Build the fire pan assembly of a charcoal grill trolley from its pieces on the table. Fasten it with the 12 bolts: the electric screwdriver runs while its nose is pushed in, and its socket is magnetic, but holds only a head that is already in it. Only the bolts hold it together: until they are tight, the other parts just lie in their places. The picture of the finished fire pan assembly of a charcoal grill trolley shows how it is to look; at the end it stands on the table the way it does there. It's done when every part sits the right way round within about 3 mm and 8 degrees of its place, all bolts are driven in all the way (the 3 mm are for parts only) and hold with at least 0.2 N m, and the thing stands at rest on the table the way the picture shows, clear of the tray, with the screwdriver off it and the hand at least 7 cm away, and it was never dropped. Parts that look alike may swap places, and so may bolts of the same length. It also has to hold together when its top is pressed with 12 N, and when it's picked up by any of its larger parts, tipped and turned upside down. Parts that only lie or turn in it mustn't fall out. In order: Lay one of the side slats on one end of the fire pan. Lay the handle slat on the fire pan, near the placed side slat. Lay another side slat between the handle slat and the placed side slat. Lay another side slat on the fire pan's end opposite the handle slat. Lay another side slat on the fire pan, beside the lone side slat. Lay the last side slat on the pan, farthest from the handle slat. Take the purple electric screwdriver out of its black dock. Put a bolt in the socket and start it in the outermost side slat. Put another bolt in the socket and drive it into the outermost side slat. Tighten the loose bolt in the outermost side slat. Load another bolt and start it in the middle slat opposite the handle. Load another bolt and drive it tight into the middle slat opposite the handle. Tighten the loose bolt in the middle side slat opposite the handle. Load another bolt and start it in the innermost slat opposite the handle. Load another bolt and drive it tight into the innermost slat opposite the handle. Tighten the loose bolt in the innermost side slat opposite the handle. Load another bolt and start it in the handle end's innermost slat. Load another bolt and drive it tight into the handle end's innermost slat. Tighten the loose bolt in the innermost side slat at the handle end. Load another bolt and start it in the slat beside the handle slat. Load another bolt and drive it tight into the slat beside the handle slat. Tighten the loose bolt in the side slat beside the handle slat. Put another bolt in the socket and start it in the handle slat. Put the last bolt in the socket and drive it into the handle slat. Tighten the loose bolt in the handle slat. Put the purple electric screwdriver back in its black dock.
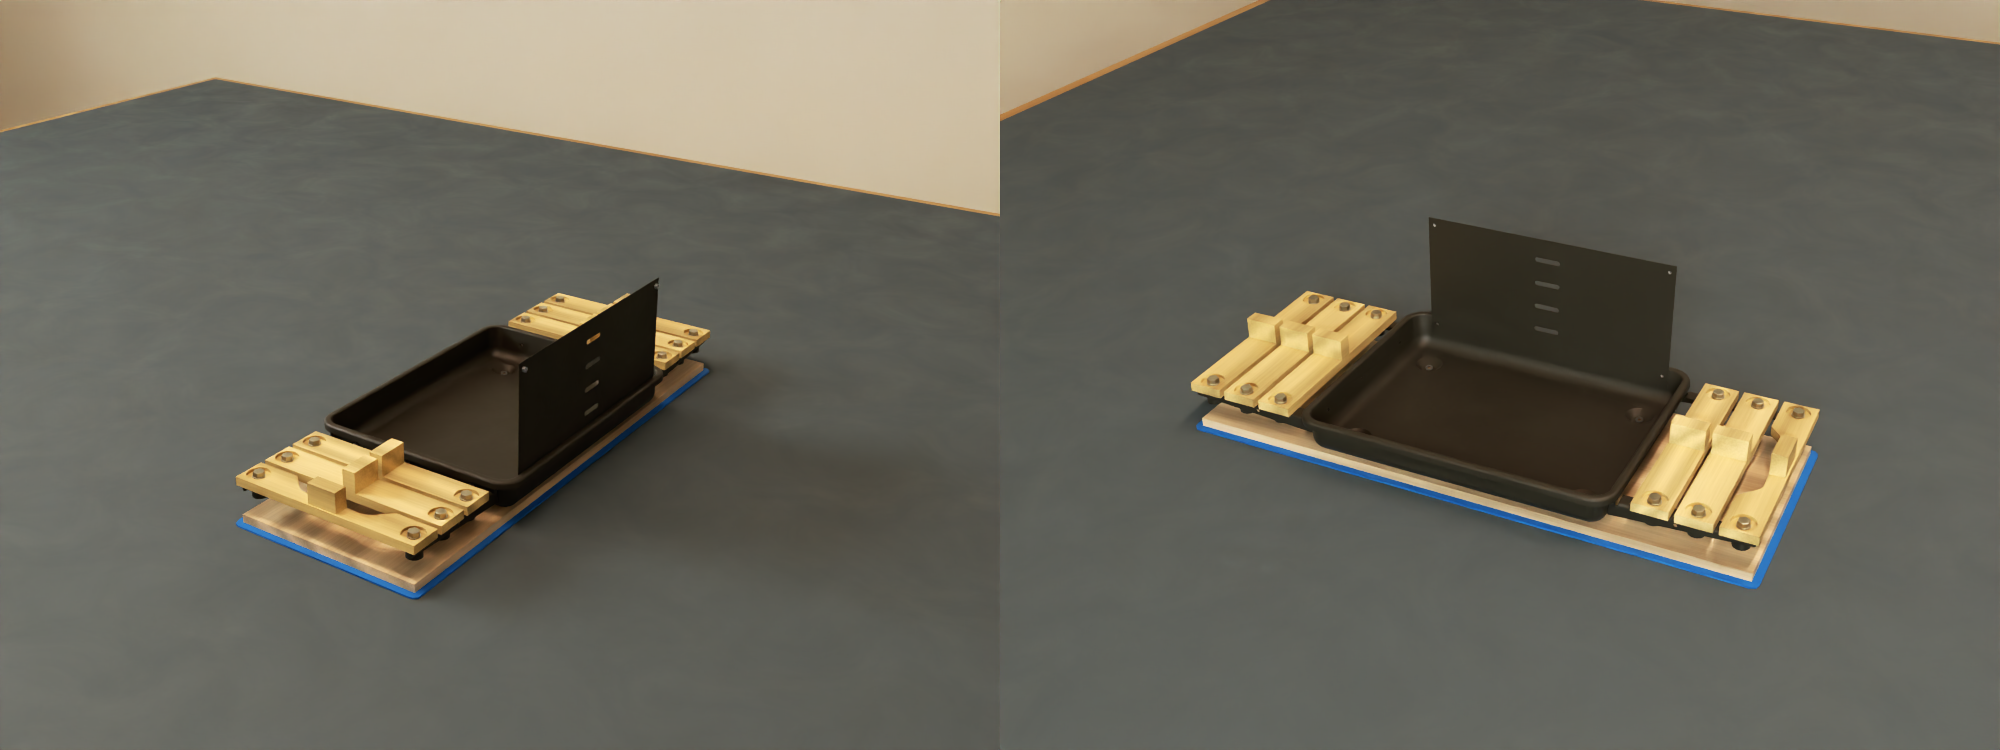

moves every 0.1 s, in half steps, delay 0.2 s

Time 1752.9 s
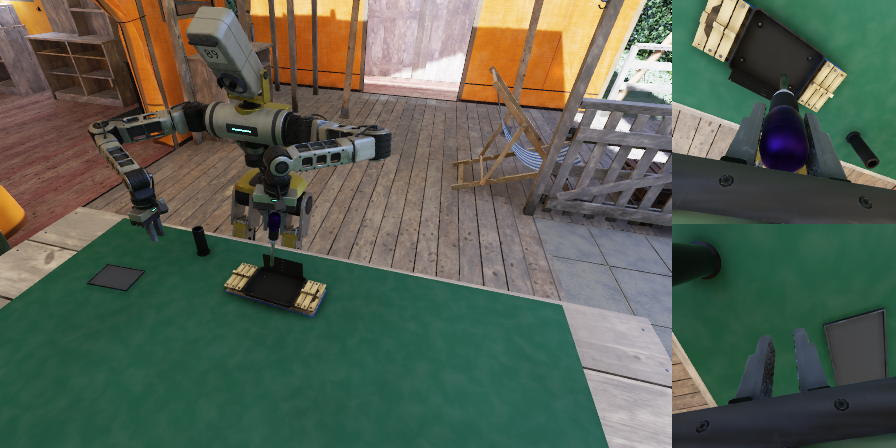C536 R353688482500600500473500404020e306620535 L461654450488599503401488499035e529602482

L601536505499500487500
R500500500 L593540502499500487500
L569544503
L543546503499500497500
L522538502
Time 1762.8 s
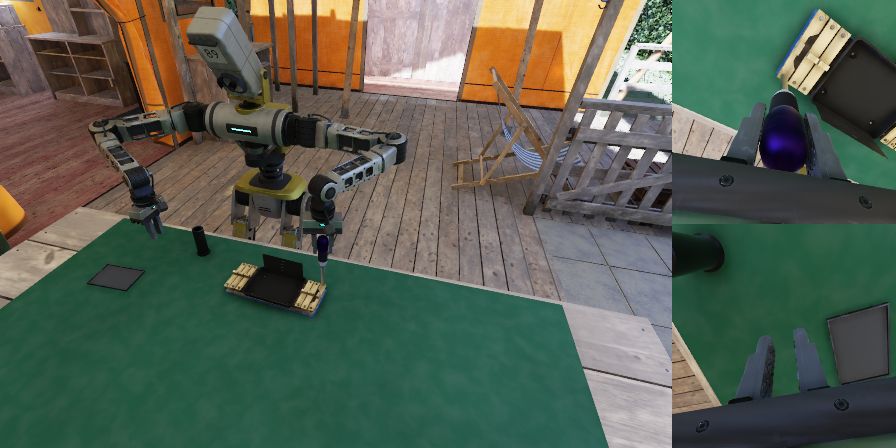C536 R352687483500600500473500404020e305620537 L493675451500600500400500499035e544613501

L503510499498500499500
hold
L502510501
hold
hold
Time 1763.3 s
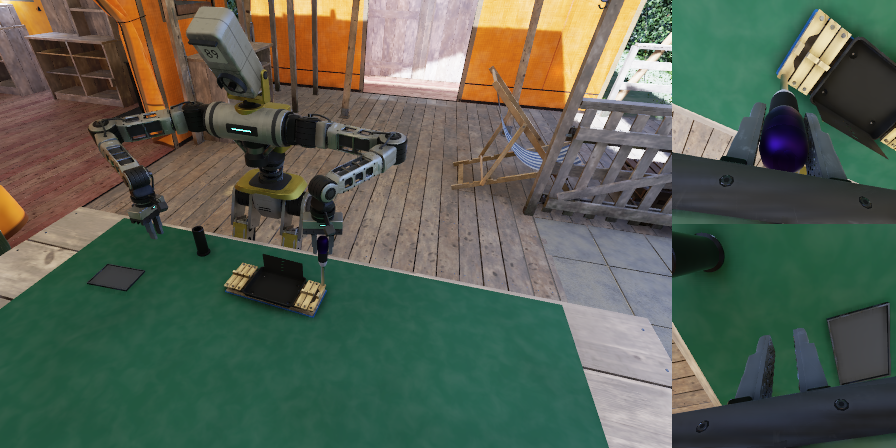C536 R352688483500600500473500404020e305620537 L493675451500600500400500499035e544613501

hold
hold
L500510500
hold
hold
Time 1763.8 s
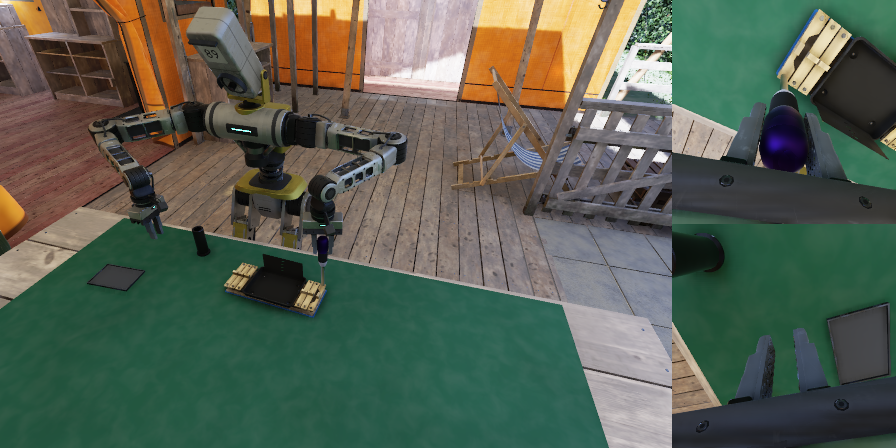C536 R352688483500600500473500404020e305620537 L493675451500600500400500499035e544613501

L502510501
hold
hold
hold
L502512501
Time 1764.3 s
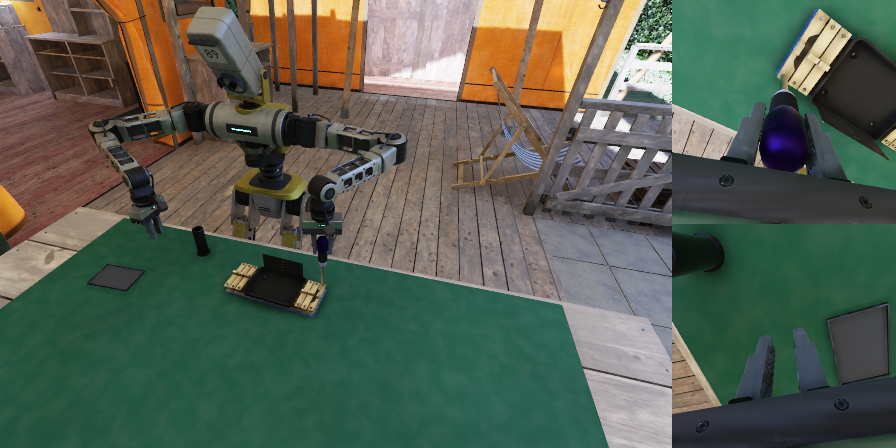C536 R352687483500600500473500404020e305620537 L492675451500600500400500499035e544613501

hold
hold
hold
hold
hold
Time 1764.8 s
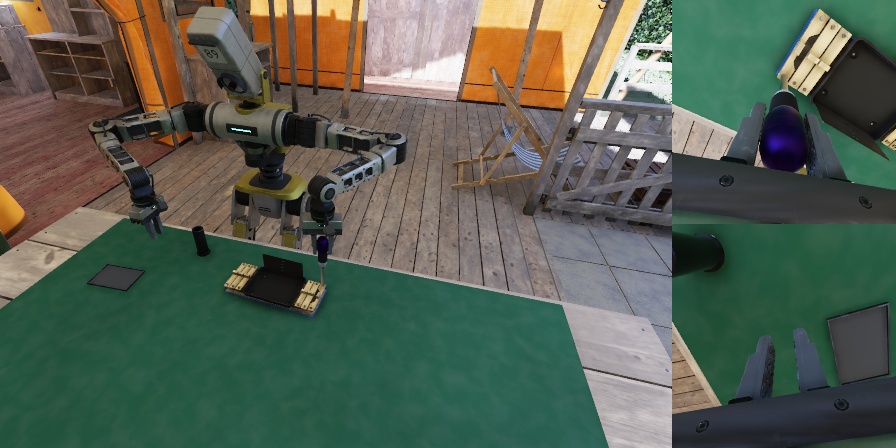C536 R352687483500600500473500404020e305620537 L492675451500600500400500499035e544613501

hold
L502512501
hold
hold
L503512499
